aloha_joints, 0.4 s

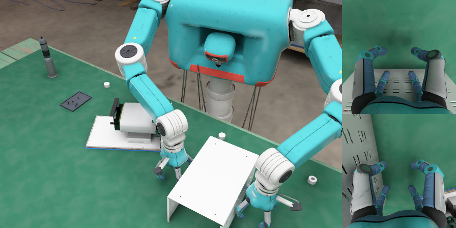R joints 78 11 -73 53 -101 79 19, 531 -2 40, 1 6 -100, -80 -60 -4, 69, tips 0 -41 123, 41 0 123, 0 41 123, -41 0 123. L joints 71 43 -74 64 -93 76 71, 570 263 40, -1 -5 -100, 80 59 -4, 70, tips 0 42 123, 41 0 123, 0 -41 123, -41 0 123. Torso joints 411. Base. Camera 1118 229 848, -69 -29 -66, -39 92 0
[1.240, 0.754, -1.293, 1.125, -1.622, 1.330, 1.240, 0.55, 0.000, 0.042, 0.123, 0.041, 0.000, 0.123, 0.000, -0.041, 0.123, -0.041, 0.000, 0.123, 1.365, 0.186, -1.269, 0.916, -1.769, 1.377, 0.328, 0.55, 0.000, -0.041, 0.123, 0.041, 0.000, 0.123, 0.000, 0.041, 0.123, -0.041, 0.000, 0.123, 0.411, 0.000, 0.000, 0.000]

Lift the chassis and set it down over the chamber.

[1.245, 0.739, -1.294, 1.133, -1.627, 1.329, 1.265, 0.55, 0.000, 0.042, 0.123, 0.041, 0.000, 0.123, 0.000, -0.041, 0.123, -0.041, 0.000, 0.123, 1.380, 0.144, -1.267, 0.853, -1.765, 1.373, 0.309, 0.55, 0.000, -0.041, 0.123, 0.041, 0.000, 0.123, 0.000, 0.041, 0.123, -0.041, 0.000, 0.123, 0.411, 0.000, 0.000, 0.001]
